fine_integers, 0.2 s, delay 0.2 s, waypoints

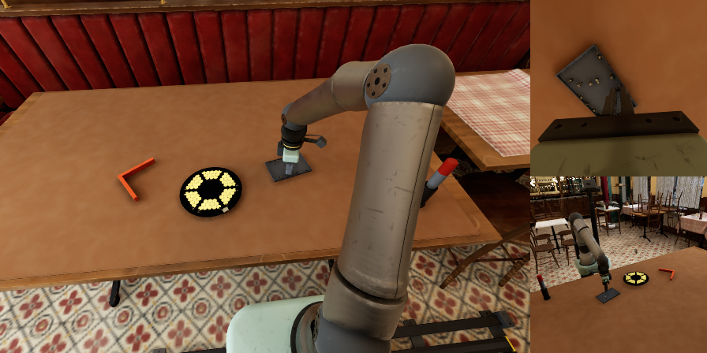R 541 -7 32, 0 0 -100, -97 25 0, 7. Base. Camera 8 141 652, 63 -7 -77, -12 -99 0
54134,-660,3249,19277,-24784,51,668,0,0,0

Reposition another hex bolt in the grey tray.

53845,-722,2702,24519,-19631,73,789,-1,0,-2
